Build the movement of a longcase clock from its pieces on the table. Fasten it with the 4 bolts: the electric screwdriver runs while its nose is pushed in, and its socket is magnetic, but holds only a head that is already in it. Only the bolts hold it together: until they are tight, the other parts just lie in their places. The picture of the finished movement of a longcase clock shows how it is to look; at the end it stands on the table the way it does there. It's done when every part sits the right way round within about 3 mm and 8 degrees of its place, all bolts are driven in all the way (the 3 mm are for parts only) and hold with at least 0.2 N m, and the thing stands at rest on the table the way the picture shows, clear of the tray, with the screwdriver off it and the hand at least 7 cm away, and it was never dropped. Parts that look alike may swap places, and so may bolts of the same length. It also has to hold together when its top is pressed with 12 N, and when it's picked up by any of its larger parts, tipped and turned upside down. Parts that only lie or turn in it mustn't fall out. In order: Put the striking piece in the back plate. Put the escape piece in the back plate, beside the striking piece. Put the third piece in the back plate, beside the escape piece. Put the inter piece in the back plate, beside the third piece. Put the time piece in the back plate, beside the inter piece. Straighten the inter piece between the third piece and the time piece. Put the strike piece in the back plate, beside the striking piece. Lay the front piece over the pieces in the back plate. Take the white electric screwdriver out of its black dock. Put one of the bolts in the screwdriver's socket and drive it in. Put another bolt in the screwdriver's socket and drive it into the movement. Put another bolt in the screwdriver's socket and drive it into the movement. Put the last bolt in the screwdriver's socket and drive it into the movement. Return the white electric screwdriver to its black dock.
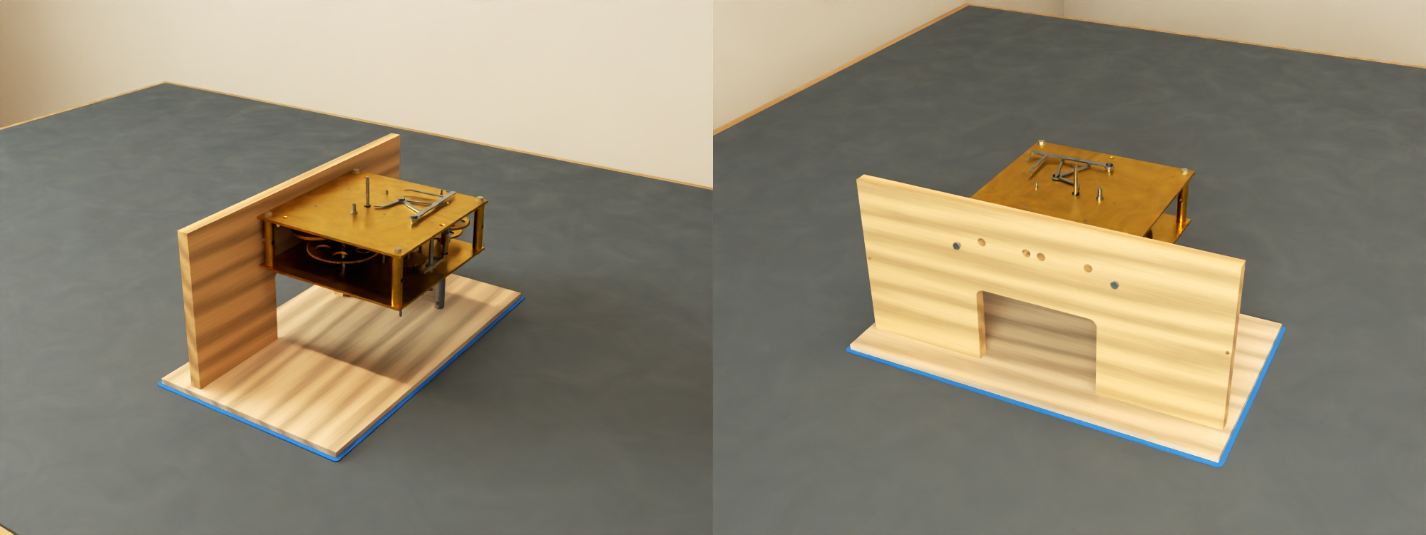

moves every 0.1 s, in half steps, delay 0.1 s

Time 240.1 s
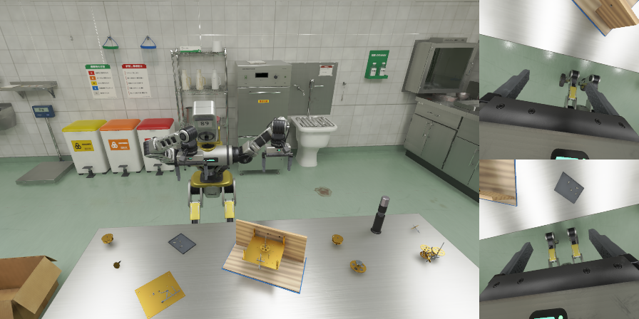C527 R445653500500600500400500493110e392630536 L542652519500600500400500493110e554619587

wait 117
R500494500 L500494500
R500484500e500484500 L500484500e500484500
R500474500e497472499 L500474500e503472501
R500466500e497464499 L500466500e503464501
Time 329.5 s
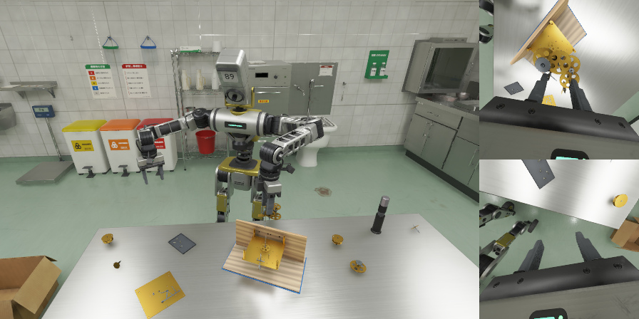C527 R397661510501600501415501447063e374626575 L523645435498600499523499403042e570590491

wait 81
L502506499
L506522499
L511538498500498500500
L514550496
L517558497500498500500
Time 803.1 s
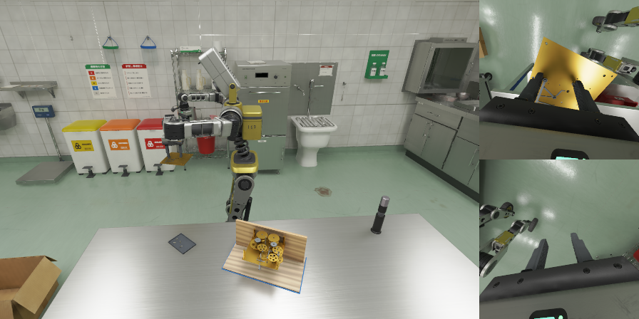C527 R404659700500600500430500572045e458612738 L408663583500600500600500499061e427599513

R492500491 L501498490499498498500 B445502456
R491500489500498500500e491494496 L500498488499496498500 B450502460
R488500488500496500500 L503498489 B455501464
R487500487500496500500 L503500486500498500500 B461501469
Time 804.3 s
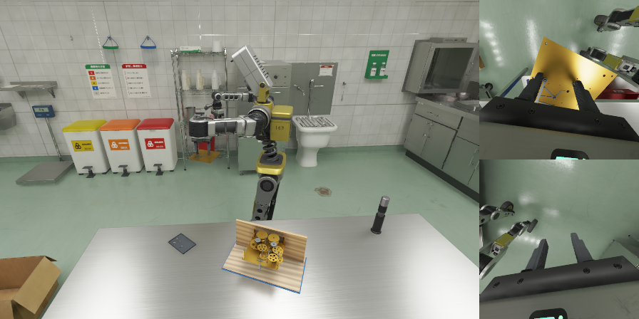C527 R455659706500600500440500580045e522613736 L444663589500600499599500486061e453598520

R481500481500494500500 L505498481500494500500 B503500521
R482500483500494500500 L505498481499494498500 B504500527
R481500481500494500500 L505498478499494498500 B506500534
R481500481500494500500 L506498480500494500500 B507500540
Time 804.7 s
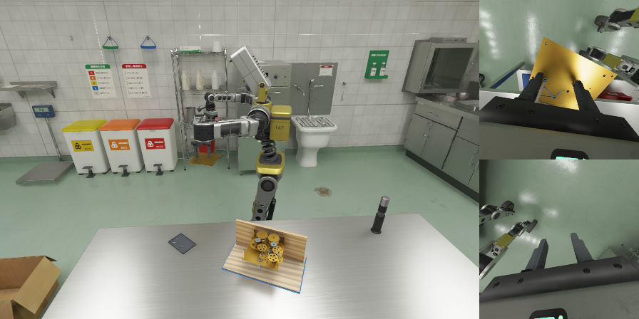C527 R443659696500600500431500573045e507613733 L445663579500600499600500498061e460599511

R483500480500494500500 L506498482500494500500 B508500546
R486498480500496500500 L509498483500494500500 B509501551
R487500482500496500500 L509498483 B510501556
R489500481500496500500e484494489 L507498484499496498500 B511501561
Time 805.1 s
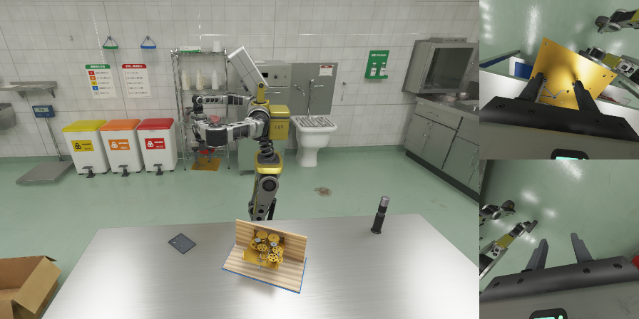C527 R424659676500600500419500558045e482614724 L449663561500600500599500517061e474600497

R490500483501496502500 L509498488499494498500 B512500566
R492498484501496502500 L508496490 B513500569
R495498484500496500500 L508496490500496500500 B513501572
R496500486500496500500 L508498490 B513501576
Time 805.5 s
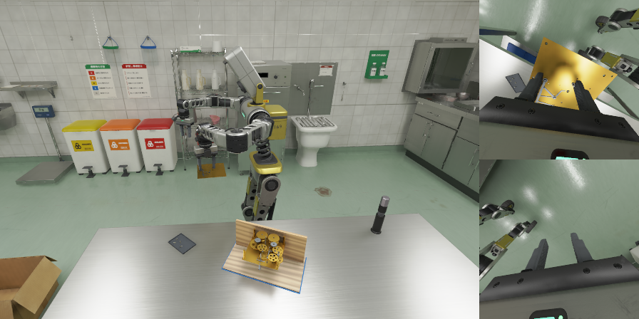C527 R406659647500600500407500537045e452613708 L457663542500600500592500540061e496600485

R498500485500496500500 L508500490500498500500 B514501578
R497500488 L509498495499498498500 B515501580
R498500492500498500500 L505498497499498498500 B515501581
R500500493 L505498497 B515501582
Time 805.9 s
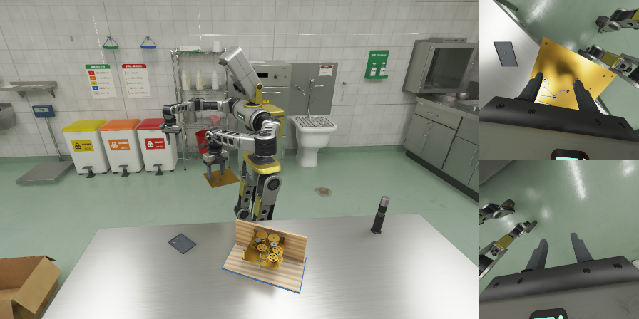C527 R394659611500600500401500511045e423613681 L471663522501600500578500563061e524601478

L505498497500498500500 B515501582
R501500497 B514502582
B514502581
R501500502 B514501580
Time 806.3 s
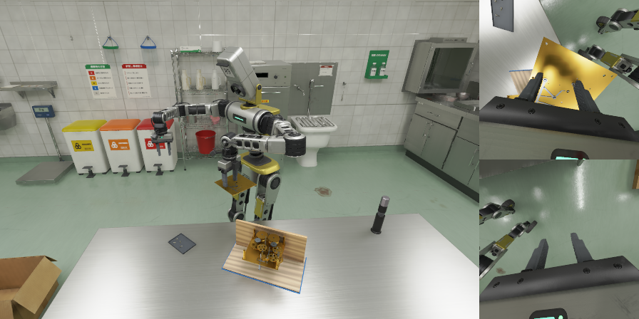C527 R392659573500600500401500485045e402613648 L490663507500600500559500581061e552601478

R499500505 L497496502 B514500578
R496500509 L493496504499502498500 B514501575
R496500509500502500500 L492498502 B513501572
R496500509 L493498500500502500500 B512501569
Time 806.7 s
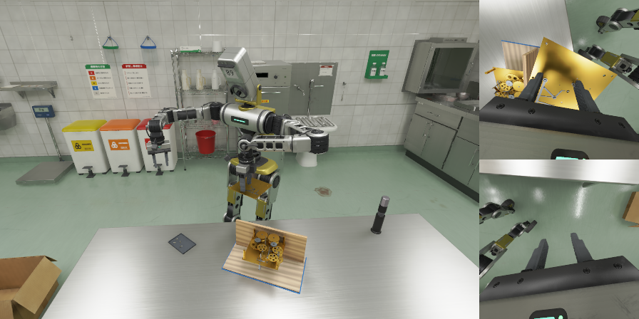C527 R398659540500600501407500462045e390613615 L508663499501600500539500592061e576601485

R496498512498502501500 L491498501500504500500 B512501565
R493498516498504501500 L489498502 B511501560
R490500515500504500500 L487498501500504500500 B510500556
R490500515500504500500 L486496499500504500500 B509500551
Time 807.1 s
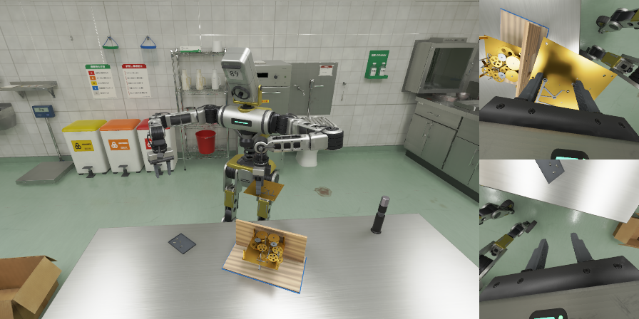C527 R407659516499600500415500447045e386613587 L523663495501600500522500598061e593601493

R489500516500504500500 L486496499502504499500 B508500545
R487500517500506500500 L485498498502504499500 B507500538
R484500519500506500500 L484498496500506500500 B506500532
R484500519499506498500 L482496497 B505500527
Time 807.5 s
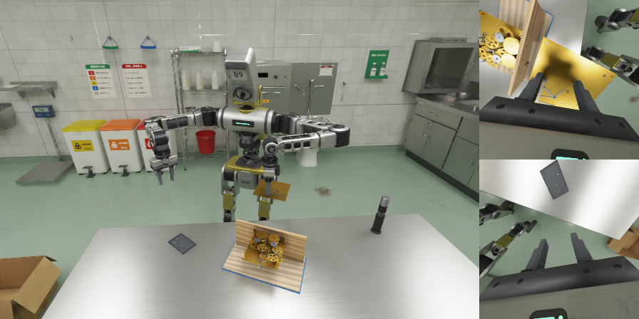C527 R414659503499600500420500439045e385613569 L531663493501600501512499599061e602601500

R485500518 L482496497499504498500e482490490 B503500520
R484500519500504500500e492496521 L482498497499506498500 B502500513
R482498520500506500500 L482496497500506500500 B501500507
R483498518500506500500 L479496496500506500500
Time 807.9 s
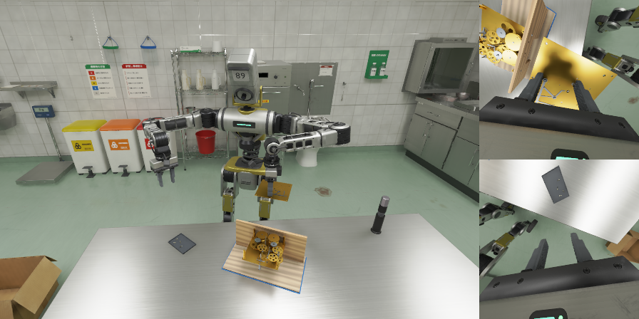C527 R415658500500600500422500438045e384613565 L532663492501600500511500599061e603599502

R484502517500506500500 L485500498500506500500
R488500512 L489498497
R495500508 L493498500
hold
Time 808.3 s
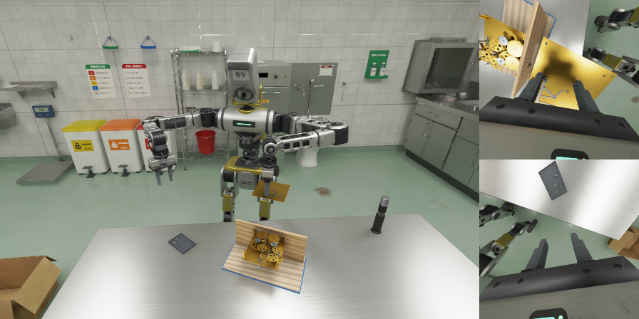C527 R412659503500600500420500440045e383612569 L529663491500600500514500599061e600598501

hold
hold
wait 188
L497502488
L494508471
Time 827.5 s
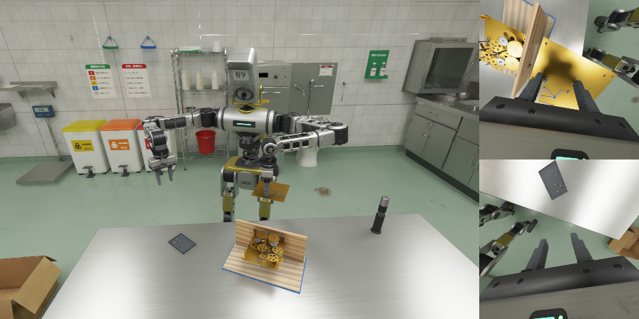C527 R412659504500600500420500440045e383612569 L529663491500600500514500599061e600598500

L488516449
L483520429
L482524420
L484524416
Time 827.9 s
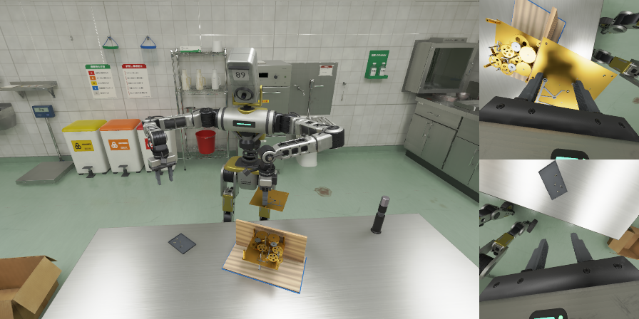C527 R412659504500600500420500440045e383612569 L526668478501600500514500599061e596601498

L485526413e455512480
L484526412499500498500
L483524410
L484524412500500500500
